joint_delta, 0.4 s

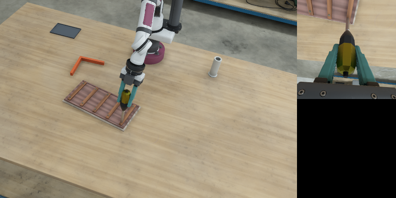R joints -10 32 91 -27 48 12, 506 49 931, 31 -11 -94, 10 99 -9, 33. Camera 1196 291 1781, -65 -14 -75, -31 95 9

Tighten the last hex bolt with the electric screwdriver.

R407557428325616610490
